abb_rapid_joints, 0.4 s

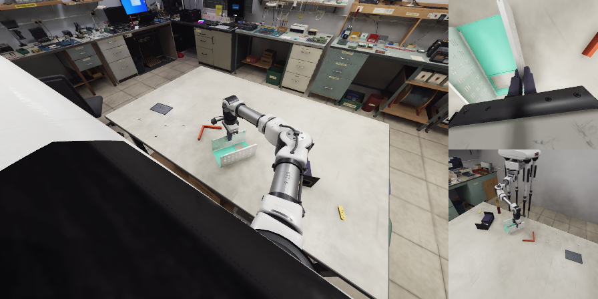R joints -2 85 -97 67 -92 81 -79, 753 372 73, 0 1 -100, 52 85 1, 6. Torso joints 672. Base. Head 35 50. Camera 233 44 699, 53 37 -77, 57 -82 0
MoveAbsJ [-2.2,84.6,-97.5,67.0,-91.9,80.6,-79.1], vmax, fine, tool0;
g_MoveTo 5.5;
Set_torso [672.0];
Set_base [0.0,0.0,0.0];
Set_head [35.0,49.9];

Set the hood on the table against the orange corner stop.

MoveAbsJ [-2.2,85.3,-97.0,67.2,-91.3,81.5,-79.0], vmax, fine, tool0;
g_MoveTo 4.8;
Set_head [34.9,50.0];
